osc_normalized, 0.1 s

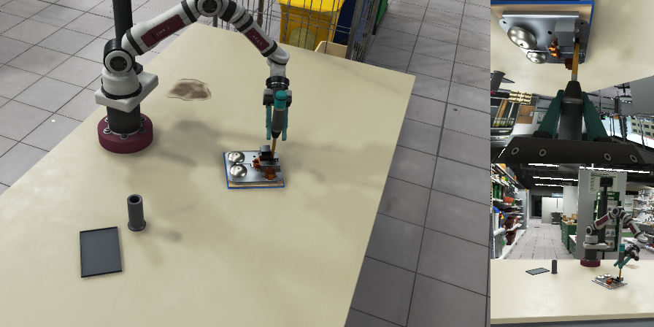R 476 56 890, 30 -75 -59, 92 38 -1, 33. Camera 786 -1160 1820, -24 73 -64, 93 36 7

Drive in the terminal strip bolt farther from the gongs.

[0.001, 0.010, 0.005, -0.029, 0.009, -0.005, 1.00]
